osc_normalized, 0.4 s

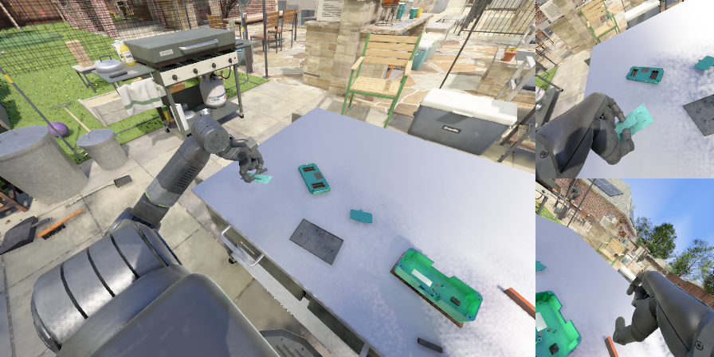R 512 -232 197, 47 17 -87, 81 31 50, 28, tips 15 16 110, 16 75 108, 6 44 73, -10 40 65, -21 39 59. L 383 404 157, -5 -21 -98, -97 -22 9, 5, tips 18 -32 107, 18 -60 108, 6 -45 63, -10 -43 56, -22 -42 51. Base. Head 42 42. Camera 82 56 603, 51 50 -70, 67 -74 -4

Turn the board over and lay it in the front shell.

[0.024, 0.181, 0.051, 0.133, -0.026, 0.262, 0.35, -0.001, -0.009, -0.009, -0.003, 0.019, 0.000, 0.000, -0.003, 0.011, -0.003, 0.000, 0.011, 0.003, 0.000, 0.007, 0.080, -0.261, 0.500, -0.312, 0.085, 0.066, 1.00, 0.000, 0.000, 0.000, 0.000, 0.000, 0.000, 0.000, 0.000, 0.000, 0.000, 0.000, 0.000, 0.000, 0.000, 0.000, 0.000, 0.000, 0.000, 0.000, 0.000]
